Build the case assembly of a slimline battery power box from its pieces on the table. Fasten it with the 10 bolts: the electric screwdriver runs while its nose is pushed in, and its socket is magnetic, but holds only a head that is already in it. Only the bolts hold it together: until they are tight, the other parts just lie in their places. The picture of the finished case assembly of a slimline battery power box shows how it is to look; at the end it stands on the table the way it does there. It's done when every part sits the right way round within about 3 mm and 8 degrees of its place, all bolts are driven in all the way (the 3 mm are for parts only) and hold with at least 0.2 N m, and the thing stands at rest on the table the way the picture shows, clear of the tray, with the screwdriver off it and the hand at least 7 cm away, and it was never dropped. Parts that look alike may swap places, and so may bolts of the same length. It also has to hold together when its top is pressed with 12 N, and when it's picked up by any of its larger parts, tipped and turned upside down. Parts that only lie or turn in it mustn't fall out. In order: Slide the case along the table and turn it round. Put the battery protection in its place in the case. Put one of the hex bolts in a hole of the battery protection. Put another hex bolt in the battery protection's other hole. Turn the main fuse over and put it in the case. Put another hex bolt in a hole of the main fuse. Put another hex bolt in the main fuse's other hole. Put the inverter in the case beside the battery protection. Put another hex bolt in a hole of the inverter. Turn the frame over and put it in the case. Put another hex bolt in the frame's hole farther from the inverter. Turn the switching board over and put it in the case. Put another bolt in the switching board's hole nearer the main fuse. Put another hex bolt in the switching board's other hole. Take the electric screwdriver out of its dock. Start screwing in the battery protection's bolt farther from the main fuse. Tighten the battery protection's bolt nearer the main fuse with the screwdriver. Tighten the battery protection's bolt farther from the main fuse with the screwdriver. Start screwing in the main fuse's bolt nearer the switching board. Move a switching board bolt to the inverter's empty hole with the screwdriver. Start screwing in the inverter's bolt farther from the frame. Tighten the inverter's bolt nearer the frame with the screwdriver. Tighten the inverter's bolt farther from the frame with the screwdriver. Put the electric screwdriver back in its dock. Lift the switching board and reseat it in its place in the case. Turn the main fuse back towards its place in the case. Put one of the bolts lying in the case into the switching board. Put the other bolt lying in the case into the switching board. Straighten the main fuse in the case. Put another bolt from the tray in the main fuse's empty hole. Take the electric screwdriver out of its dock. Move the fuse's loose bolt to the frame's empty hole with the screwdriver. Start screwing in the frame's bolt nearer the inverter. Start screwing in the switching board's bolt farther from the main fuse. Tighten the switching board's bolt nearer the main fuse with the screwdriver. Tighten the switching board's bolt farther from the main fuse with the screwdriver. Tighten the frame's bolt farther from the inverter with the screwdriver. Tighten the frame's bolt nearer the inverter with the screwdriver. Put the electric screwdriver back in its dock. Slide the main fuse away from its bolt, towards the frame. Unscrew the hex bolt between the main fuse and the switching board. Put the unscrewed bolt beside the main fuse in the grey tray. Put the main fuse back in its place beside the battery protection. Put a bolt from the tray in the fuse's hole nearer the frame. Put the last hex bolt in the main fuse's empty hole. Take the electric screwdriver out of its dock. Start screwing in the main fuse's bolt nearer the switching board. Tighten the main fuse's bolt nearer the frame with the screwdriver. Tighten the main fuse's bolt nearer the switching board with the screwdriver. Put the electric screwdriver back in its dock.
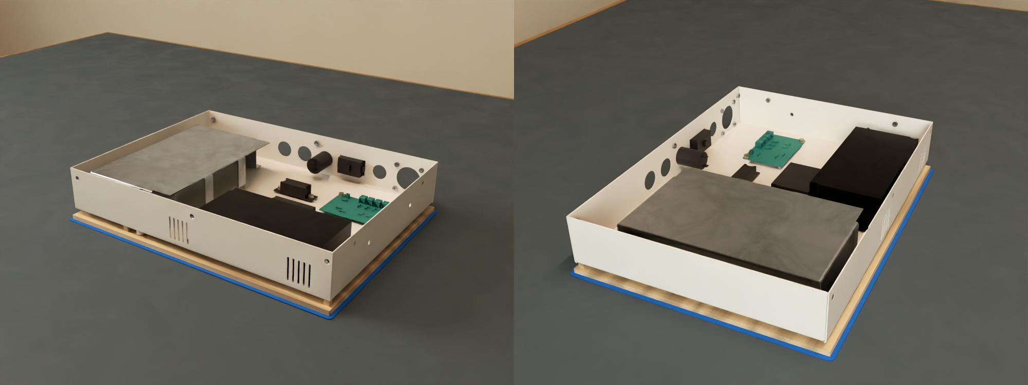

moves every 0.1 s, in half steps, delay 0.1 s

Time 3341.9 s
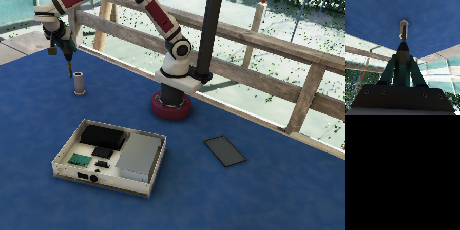C536 R416635528501575566400499503034

R514504396500466500500
R520508398498464499500
R525512402498464499500
R531516404497464500500
R534520406497466500500
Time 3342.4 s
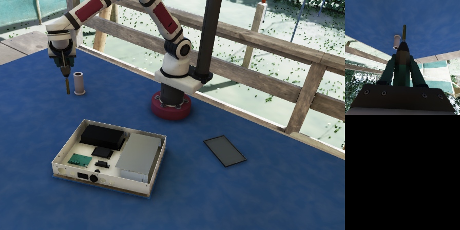C536 R420637500480575563405499470034

R540522408498466499500
R546528412498466499500
R551530416498466499500
R554530418497468498500
R560530420497468498500
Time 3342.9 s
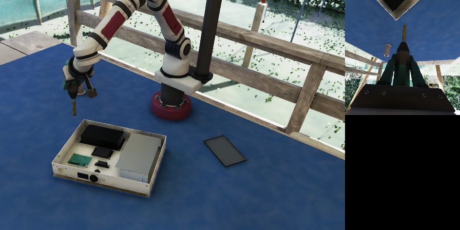C536 R431644475460575553419499441034

R567532425498468496500
R568532431498468496500
R566530437498470496500
R559528449498474496500
R549526464498480496500
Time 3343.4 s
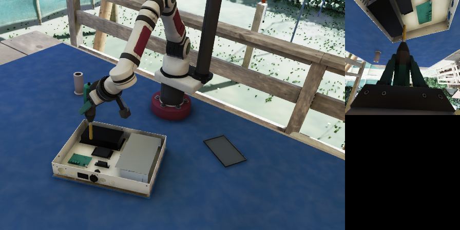C536 R448652456448576539440500420034

R534524477497488498500
R515522489
R505516496
hold
R500500500501498498500
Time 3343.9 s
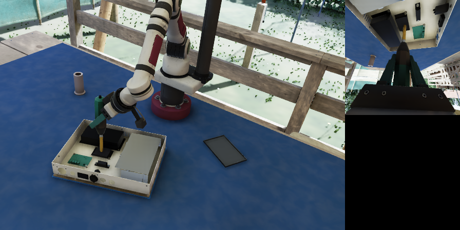C536 R456658450445577533448499415034

hold
R500498500500500500500
hold
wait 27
R502502501
R502504501
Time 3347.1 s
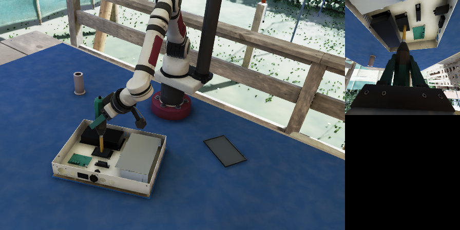C536 R456659450446577533448500414034

R502504501
R502504501
hold
R500502500
R500502500
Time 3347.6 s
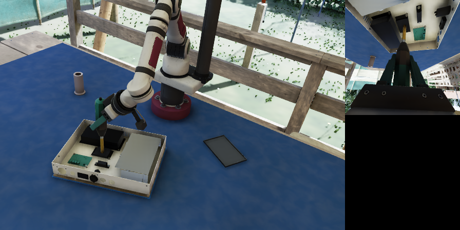C536 R456660451446577533448500414034

R500498500
hold
hold
hold
hold
hold
